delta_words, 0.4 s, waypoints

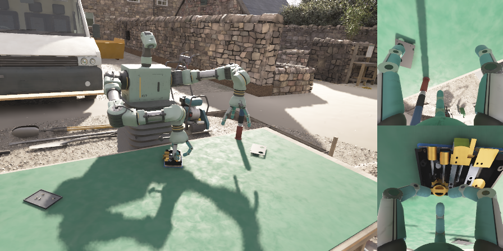R 0 612 1155, 14 99 -2, 40 -4 92, 33, tips 0 -28 133, 22 13 132, -18 10 130. L 291 451 1315, 0 100 0, -86 0 -50, 142, tips 0 82 147, 71 -41 147, -71 -41 147. Base. Camera 650, 2 35 94, 100 -7 0

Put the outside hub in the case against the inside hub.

R down 8 tipnear 1 cw 1 tipright 1 close 15t500504498i496494498m500500500 L right 0 tipaway 0 B500500500
